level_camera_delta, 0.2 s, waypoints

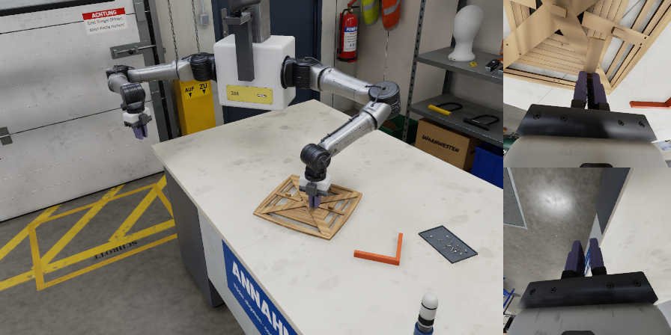R -485 698 1495, 0 100 0, 60 0 80, 13. L 163 820 1143, 1 100 1, 89 -1 -46, 7. Base. Camera 896, -3 51 86, 100 6 0

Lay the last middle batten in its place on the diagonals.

R500499500500500500500 L462504492499508501493 B500500500
